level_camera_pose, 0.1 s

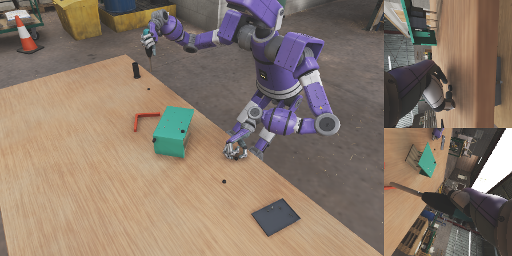R -260 490 1185, -79 34 -52, 55 0 -84, 0, tips 65 96 78, 21 36 85, 5 31 77, -12 23 56. L 194 839 764, 7 64 -76, 99 2 10, 13, tips 17 -27 106, 17 -67 108, 6 -43 74, -10 -40 66. Base. Camera 845, 0 65 76, 100 0 0
R435623546421534448555500416000t500500500i500500500m500500500r500500500 L549710441507564424599502510013t500500500i500500500m500500500r500500500 B500500500

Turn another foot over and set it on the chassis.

R435622546422535449555500416000t499499502i500500491m500501492r500505494 L549711441
